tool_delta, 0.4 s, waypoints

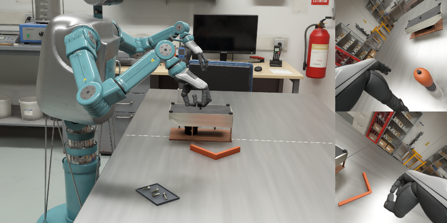R 103 377 1416, 3 100 3, 95 -2 -32, 0, tips 18 39 103, 19 56 104, 7 43 71. L 147 371 2224, 0 100 0, -76 0 65, 96, tips 15 12 123, 21 -106 124, 4 -106 125. Base. Camera 1323, 0 26 96, 100 -2 0

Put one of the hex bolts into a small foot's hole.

R401488503500500515505t500493503i498505503m500500504 L500500500500500500500 B500500500
